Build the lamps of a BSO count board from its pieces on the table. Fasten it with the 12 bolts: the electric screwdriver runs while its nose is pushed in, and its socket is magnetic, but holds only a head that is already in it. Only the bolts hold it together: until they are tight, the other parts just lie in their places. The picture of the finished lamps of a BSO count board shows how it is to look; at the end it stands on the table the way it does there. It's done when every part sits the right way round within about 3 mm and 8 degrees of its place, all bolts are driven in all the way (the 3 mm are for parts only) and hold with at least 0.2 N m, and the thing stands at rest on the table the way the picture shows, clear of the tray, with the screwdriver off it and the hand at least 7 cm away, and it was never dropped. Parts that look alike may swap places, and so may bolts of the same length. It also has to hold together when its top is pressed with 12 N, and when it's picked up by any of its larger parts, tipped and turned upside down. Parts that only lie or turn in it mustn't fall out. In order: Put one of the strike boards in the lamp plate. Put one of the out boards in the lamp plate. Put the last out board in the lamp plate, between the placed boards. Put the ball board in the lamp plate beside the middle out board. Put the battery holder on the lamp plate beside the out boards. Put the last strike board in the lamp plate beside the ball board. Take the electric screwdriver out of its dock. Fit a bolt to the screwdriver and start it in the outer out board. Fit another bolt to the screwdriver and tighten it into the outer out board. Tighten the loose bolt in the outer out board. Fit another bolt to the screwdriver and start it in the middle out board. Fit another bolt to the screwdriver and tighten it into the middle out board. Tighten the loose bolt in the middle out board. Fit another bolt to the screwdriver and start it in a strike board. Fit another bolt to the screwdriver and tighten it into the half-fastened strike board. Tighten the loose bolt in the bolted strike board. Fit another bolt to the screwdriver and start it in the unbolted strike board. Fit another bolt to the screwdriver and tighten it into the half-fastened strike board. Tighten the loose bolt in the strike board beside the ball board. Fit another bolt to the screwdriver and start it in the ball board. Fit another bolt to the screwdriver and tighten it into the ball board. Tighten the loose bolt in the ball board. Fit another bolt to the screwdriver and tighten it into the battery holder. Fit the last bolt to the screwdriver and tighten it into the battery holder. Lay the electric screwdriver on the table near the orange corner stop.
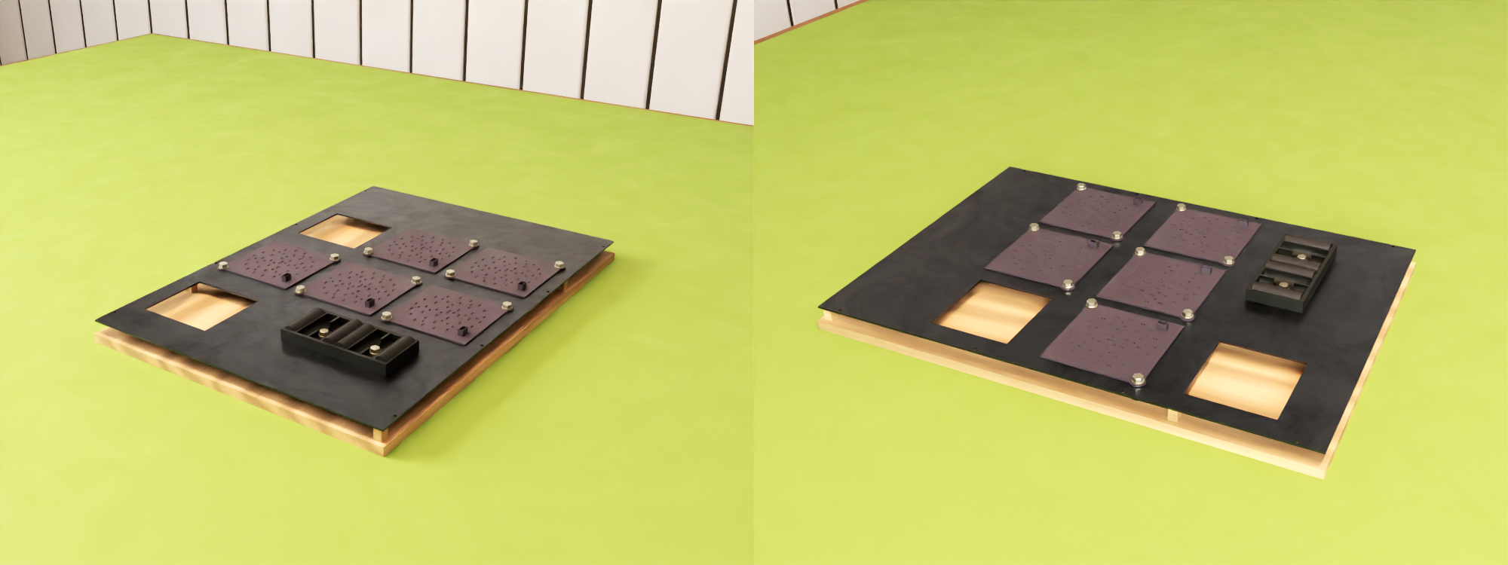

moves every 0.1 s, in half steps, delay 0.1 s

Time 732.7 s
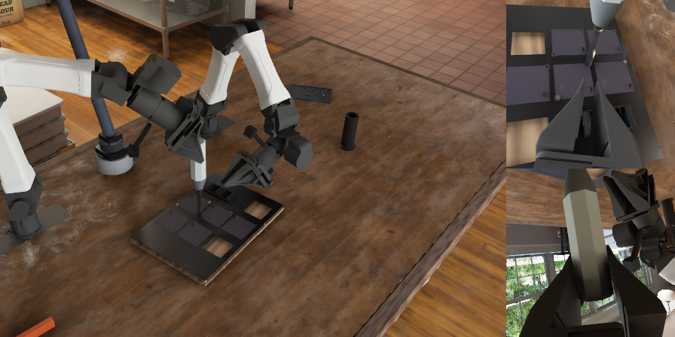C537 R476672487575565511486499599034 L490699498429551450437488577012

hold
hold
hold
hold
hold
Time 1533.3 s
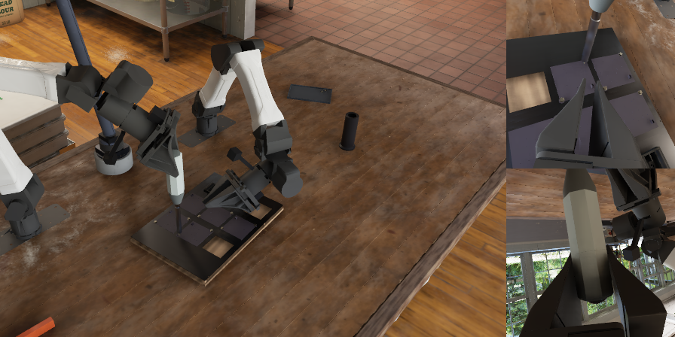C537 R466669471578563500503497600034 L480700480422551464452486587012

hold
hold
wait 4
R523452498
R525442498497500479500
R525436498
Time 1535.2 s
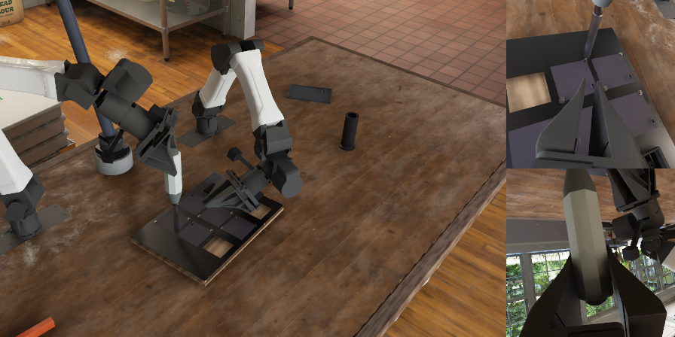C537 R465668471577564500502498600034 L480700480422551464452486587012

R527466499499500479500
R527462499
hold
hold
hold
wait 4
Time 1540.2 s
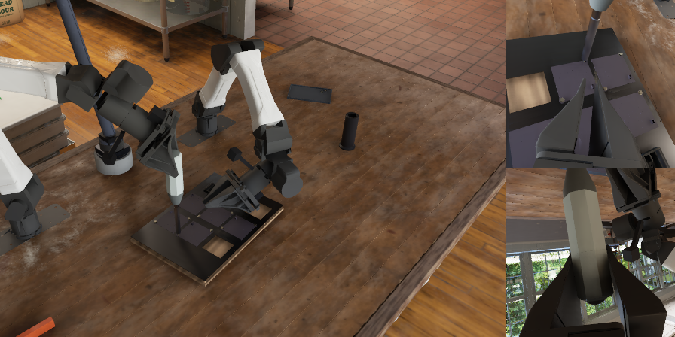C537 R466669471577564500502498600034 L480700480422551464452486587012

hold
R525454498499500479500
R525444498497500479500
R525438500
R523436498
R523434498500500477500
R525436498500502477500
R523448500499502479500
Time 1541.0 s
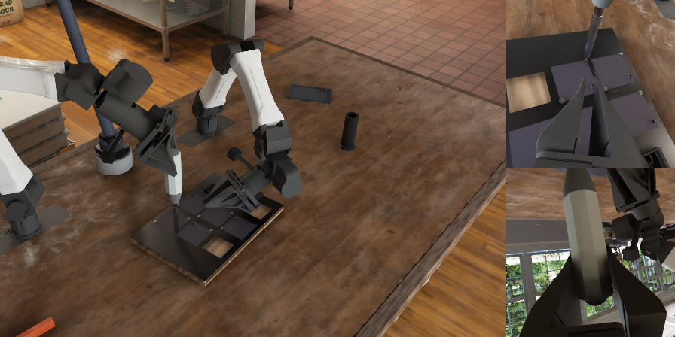C537 R465668471577564500502497600034 L480700480422551464452486587012

R519460499501502482500
R521464497
R525464498499500479500
R527466499
R527466499
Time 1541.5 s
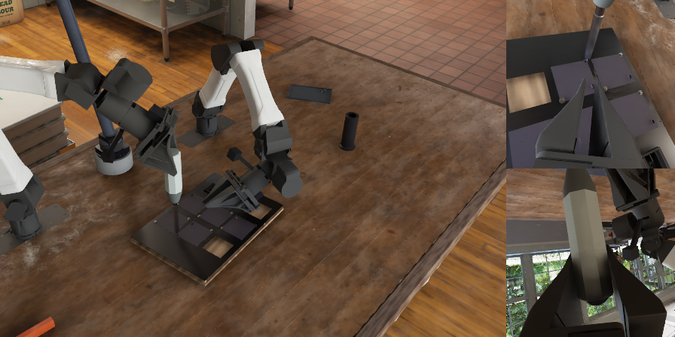C537 R465668471577564500503497600034 L480700480422551464452486587012

R527464499
hold
hold
hold
hold
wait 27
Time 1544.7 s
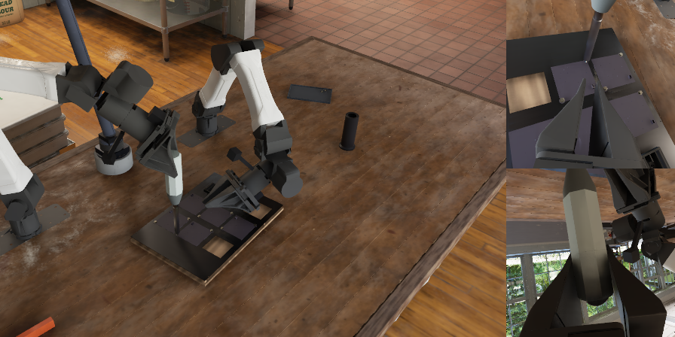C537 R465669471577564500503497600034 L480700480422551464452486587012

hold
hold
hold
hold
hold
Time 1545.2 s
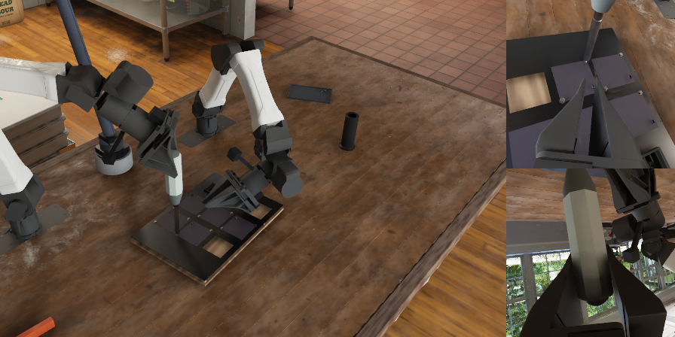C537 R465669471577564500503497600034 L480700480422551464452486587012

hold
hold
hold
hold
hold
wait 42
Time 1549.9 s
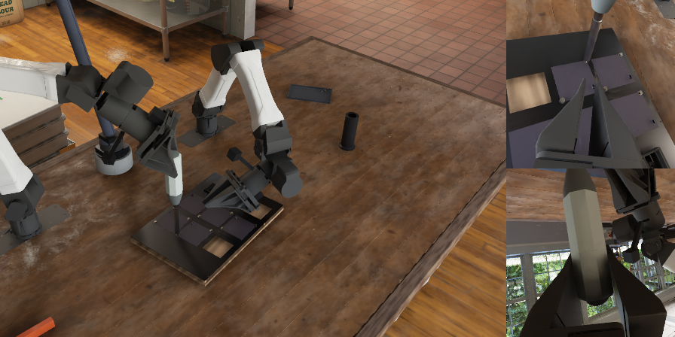C537 R465669471577564500503497600034 L480700480422551464452486587012

hold
hold
R527454499498500477500
R527452499
R528454497
R527458499
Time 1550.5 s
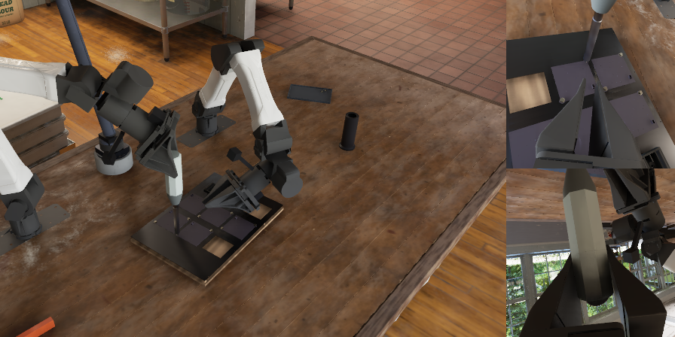C537 R465669471577564500503497600034 L480700480422551464452486587012

R525460500499500479500
R525462498499500481500
R523466498
R523468498498500483500
R523470500
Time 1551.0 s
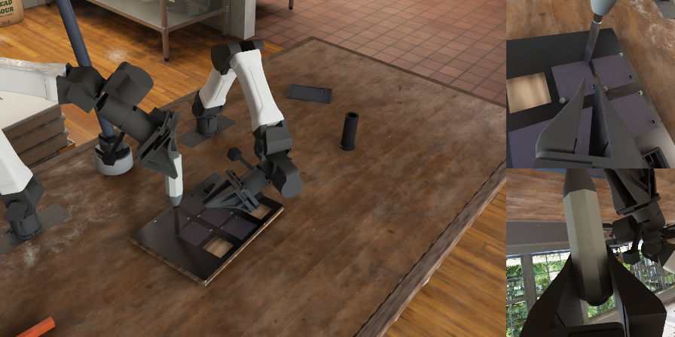C537 R465670471577564500503497600034 L480700480422551464452486587012

R521470499
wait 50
R521472499
R515482498499500489500
R507496498497500495500
R494520500499500506500
R479546501497502518500
R463570501499502529500
R446594503500500541500
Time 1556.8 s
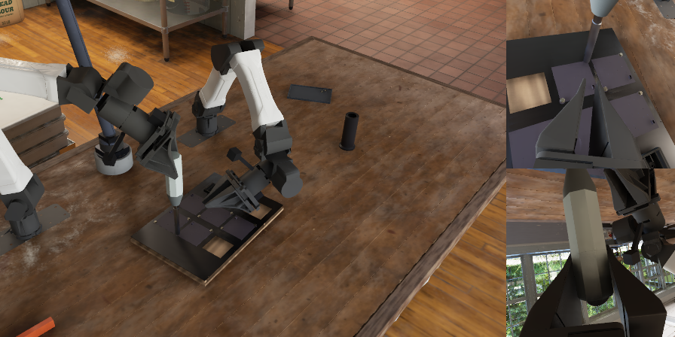C537 R465671471576565499503498600034 L480700480422551464452486587012

R435606504500500548500
R426614506501500552500
R424614505501502554500
hold
hold
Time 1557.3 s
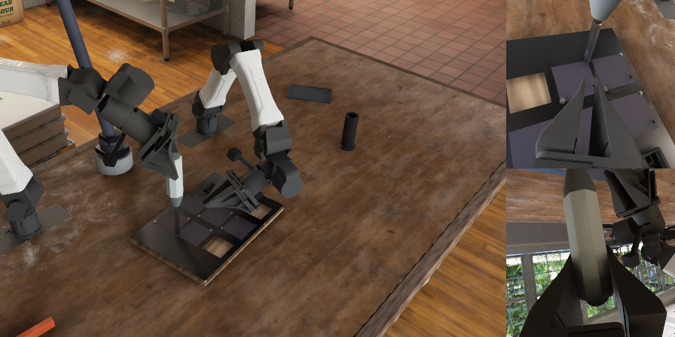C537 R465672471576565498504499600034 L480700480422551464452486587012

R423612503
R423612503503500552500
R423614503
hold
R424614505
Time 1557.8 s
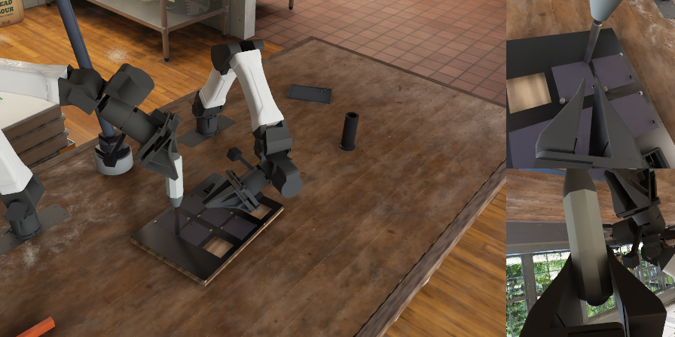C537 R465672471576565498504499600034 L480700480422551464452486587012

hold
hold
hold
hold
R423614503
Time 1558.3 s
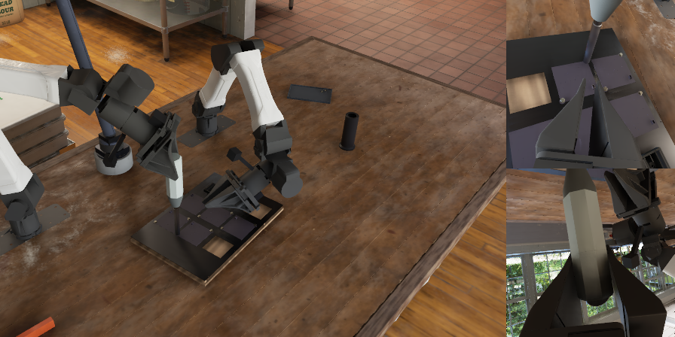C537 R465672471576565498504499600034 L480700480422551464452486587012

hold
hold
hold
hold
hold
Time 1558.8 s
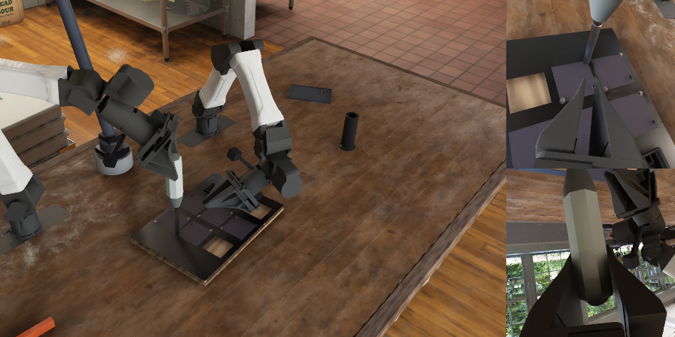C537 R465672471576565498504499600034 L480700480422551464452486587012

hold
hold
hold
hold
hold
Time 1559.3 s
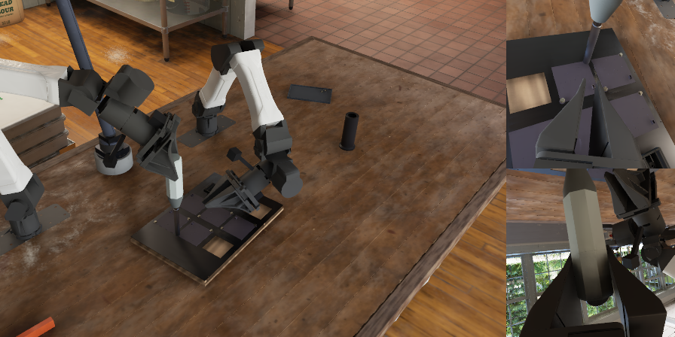C537 R465672471576565498504499600034 L480700480422551464452486587012

hold
hold
hold
hold
hold
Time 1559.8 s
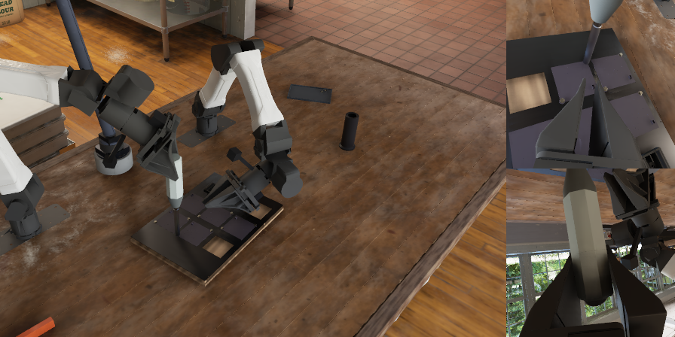C537 R465672471576565498503499600034 L480700480422551464452486587012

hold
hold
hold
hold
hold
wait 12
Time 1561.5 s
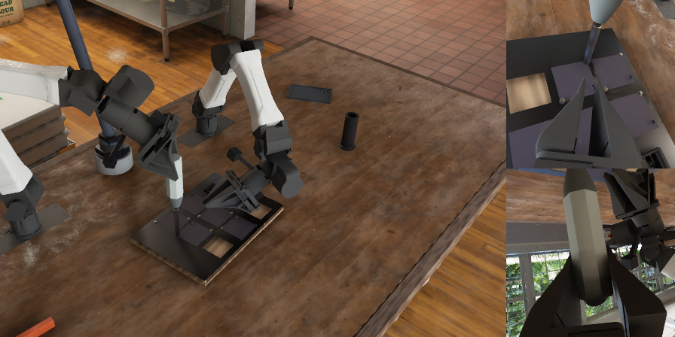C537 R465672471576565498503499600034 L480700480422551464452486587012

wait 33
R427604504504502550500
R433594504505500547500
R442580500504502540500
R455562497504502532500
R470544495504502524500
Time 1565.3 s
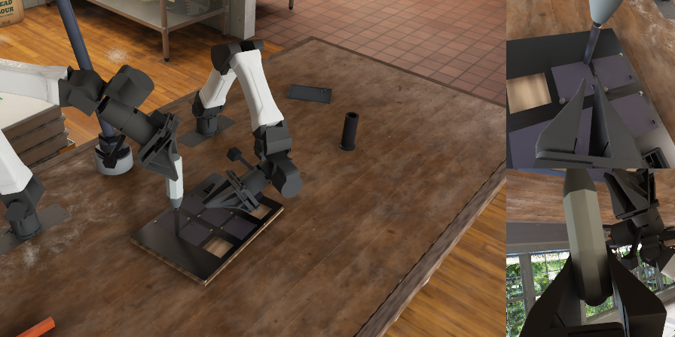C537 R465672471576565499503499600034 L480700480422551464452486587012

R484524490504502516500
R493514480510502509500
R498508467517502504500
R500508451526502503500
R501506438531502500500
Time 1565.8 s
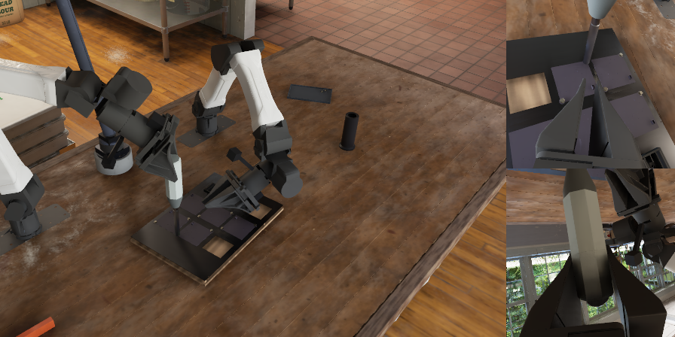C537 R465671468576564504503491600034 L480700480422551464452486587012

R499508430535502499500
R500514426536502497500
R505514425534504494500
R507510425531504491500
R510504437525502490500
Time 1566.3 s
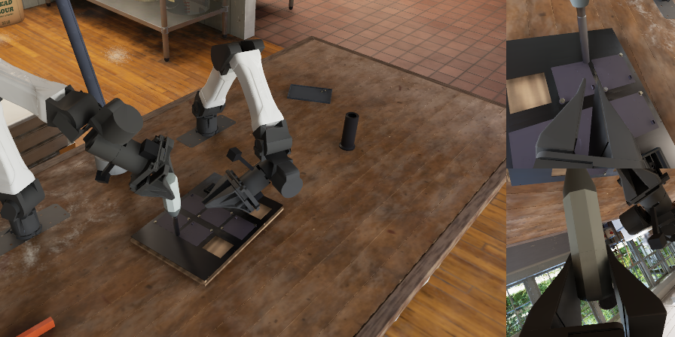C537 R465672456578559522503462593034 L480700480422551464452486587012

R510494451517500490500
R512480468509498488500
R513462481503498486500
R515446491500496484500
R516434500498494483500
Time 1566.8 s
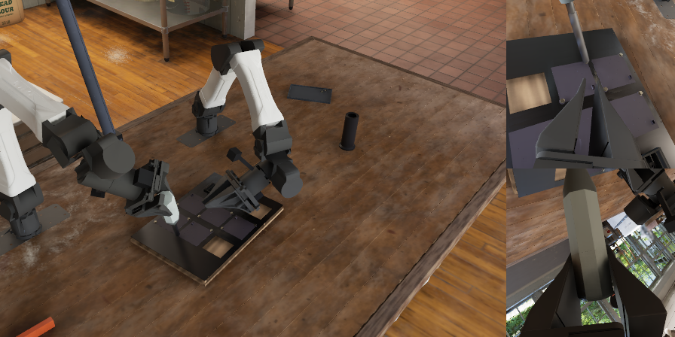C537 R464673450579554529503449586034 L480700480422551464452486587012

R518432503
R518436503498494483500
R516444502
hold
hold
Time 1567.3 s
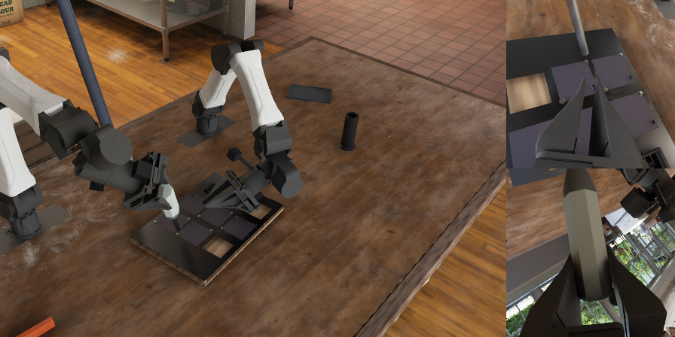C537 R465668450579553529503449586034 L480700480422551464452486587012

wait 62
R515458506498494485500 L503500497
R517452513493498486500 L514498502498496500500
R522446520485502488500 L529496507498492500500
R532440535474506489500 L550496515499486498500
R542432546464512487500 L566496523499480498500
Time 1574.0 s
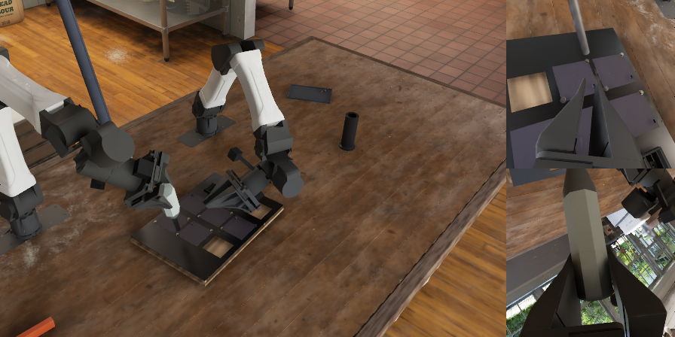C537 R466669452578556526505453588034 L483700480423551462450487585012

R545432557461518484500 L574494525497478497500
R551432560458522479500 L574492525497480495500
R550430562459526473500 L559492519497484495500
R550430562462528470500 L543492517499488498500
R545432559468528463500 L524494512
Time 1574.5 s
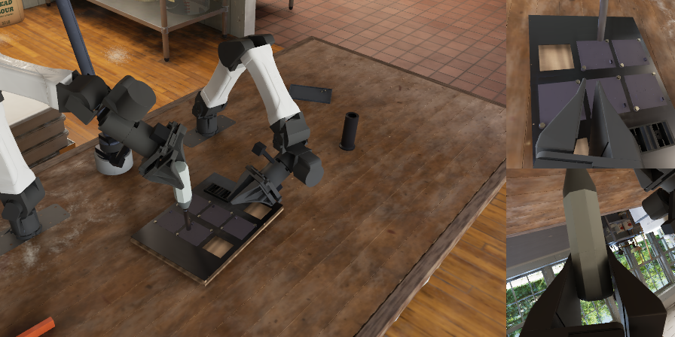C537 R472666464579562498519479596034 L497700484429551451438487577012

R543434550475526459500
R538440539482524458500
R535444525488520460500 L503494505499500498500
R530444512493514461500
R524444504497510464500
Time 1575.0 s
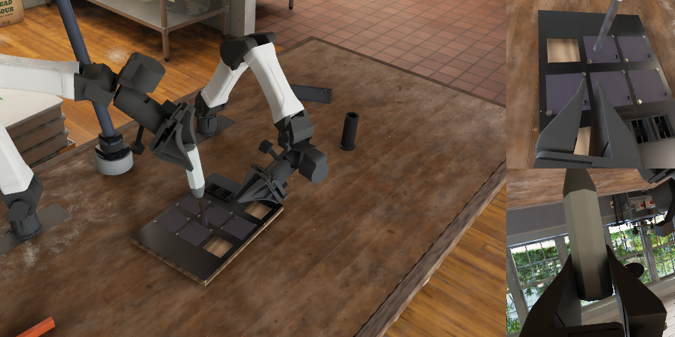C537 R476666473582552476533493594034 L499700485430551450436488576012

hold
hold
hold
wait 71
R523434498
R525440498501502471500
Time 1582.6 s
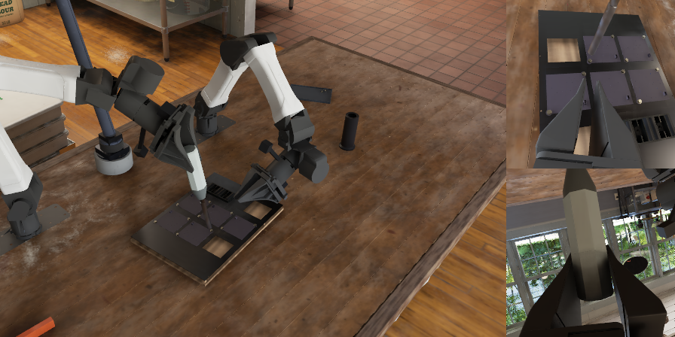C537 R476668473583550473534494594034 L499700485430551450436487576012

R527444501503500472500
R526448504
R526450504
R524452502504502474500
R524454502
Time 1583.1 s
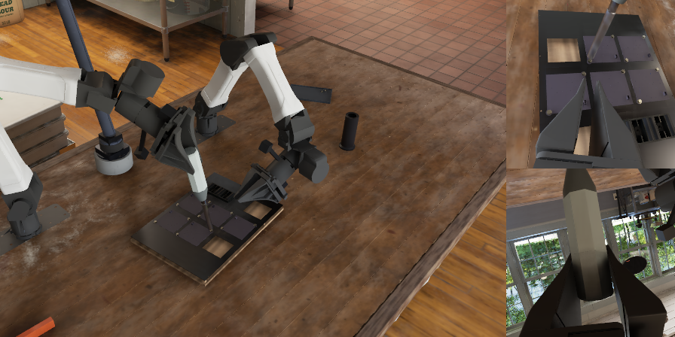C537 R476669473583550474534493594034 L499700485430551450436487576012

R524456504504500476500
R522462502501500480500
R524462502502500484500
R529466499502502490500
R539472500502502499500
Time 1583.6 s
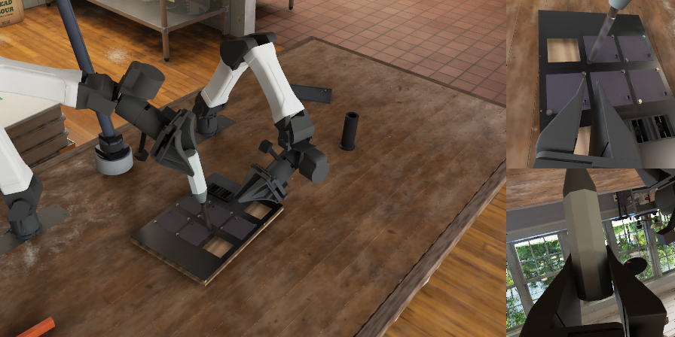C537 R476671473582551474534493594034 L499700485430551450436487576012

R549476500502502509500
R554480499502502515500
R552482499502502517500
R542480498501502513500
R533482498502502507500
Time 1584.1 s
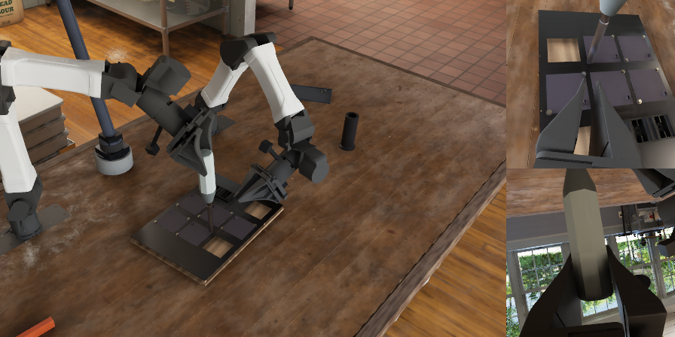C537 R483671473573563473535499594034 L499700485430551450436487576012

hold
hold
hold
hold
hold
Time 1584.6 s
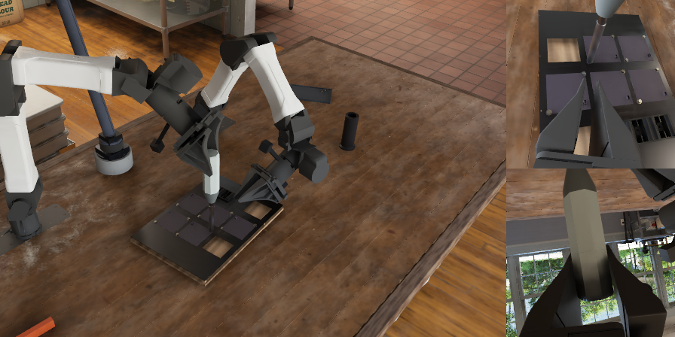C537 R484671473571565473535500594034 L499700485430551450436487576012

hold
hold
hold
hold
hold
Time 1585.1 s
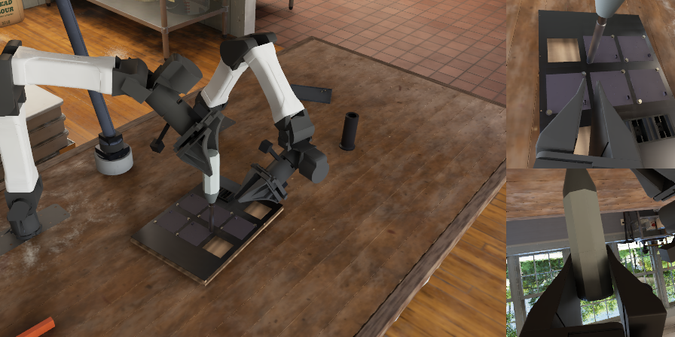C537 R484671473571565473535500594034 L499700485430551450436487576012

hold
hold
hold
hold
hold
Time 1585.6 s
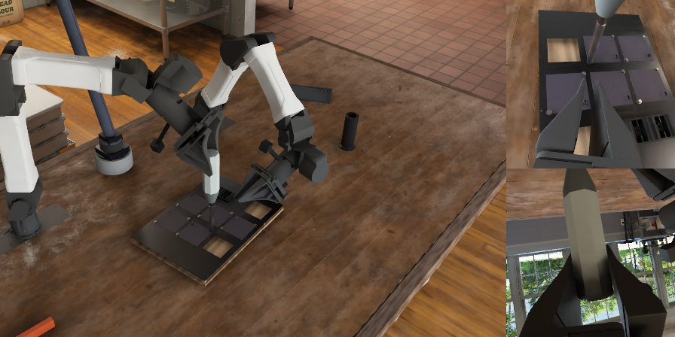C537 R484671473571565473535500594034 L499700485430551450436487576012

hold
hold
hold
hold
hold
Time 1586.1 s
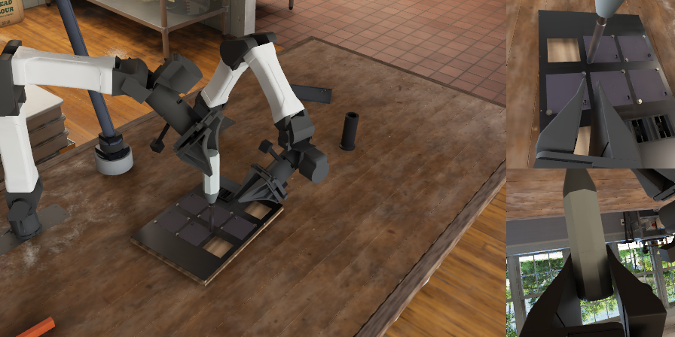C537 R484671473571565473535500594034 L499700485430551450436487576012

hold
hold
hold
hold
hold
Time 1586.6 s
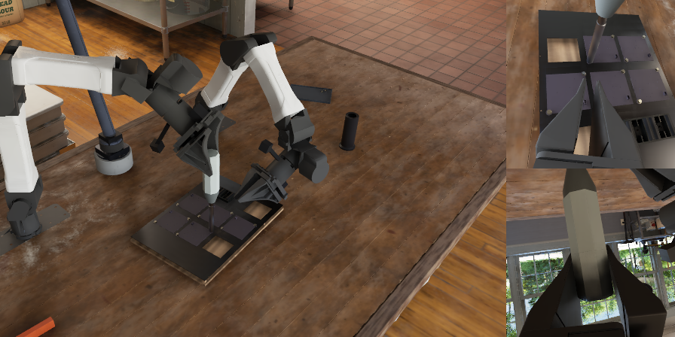C537 R484671473571565473535500594034 L499700485430551450436487576012

hold
hold
hold
hold
hold
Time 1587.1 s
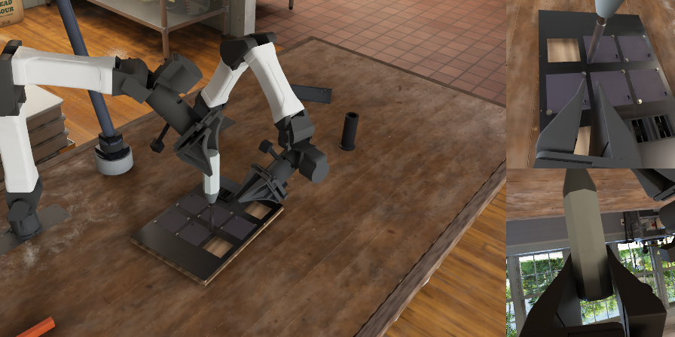C537 R484671473571565473535500594034 L499700485430551450436487576012

hold
hold
hold
hold
hold
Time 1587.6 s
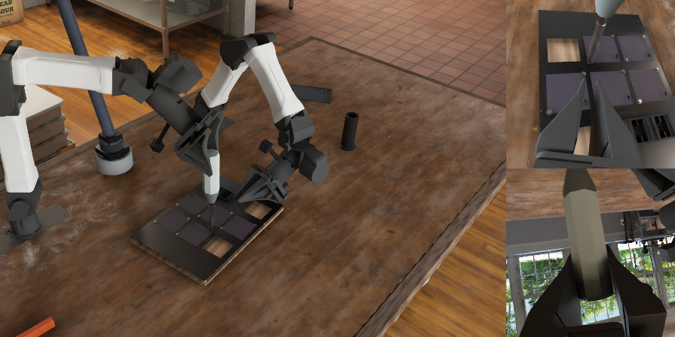C537 R485671473571565473535500594034 L499700485430551450436487576012

hold
hold
hold
hold
hold
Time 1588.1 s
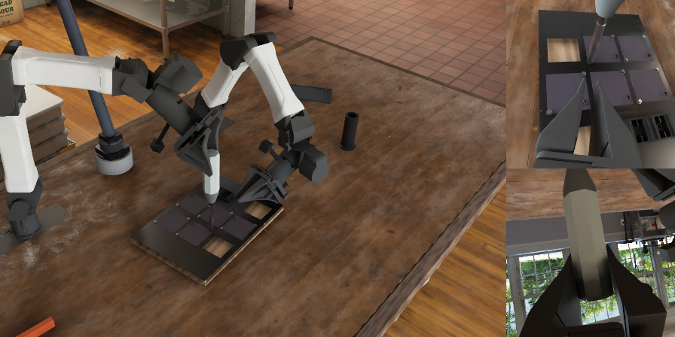C537 R485671473571565473535500594034 L499700485430551450436487576012

hold
hold
hold
hold
hold
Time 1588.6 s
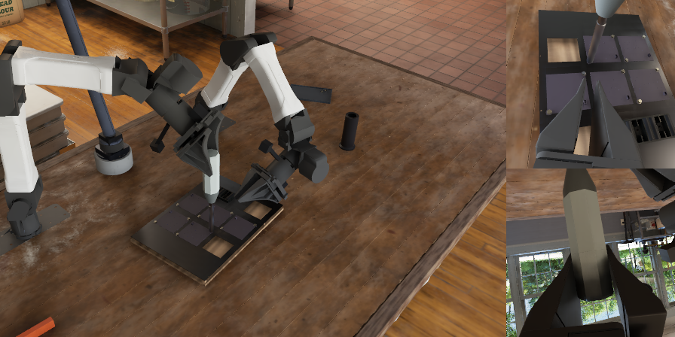C537 R485671473571565473535500594034 L499700485430551450436487576012

hold
hold
hold
hold
hold
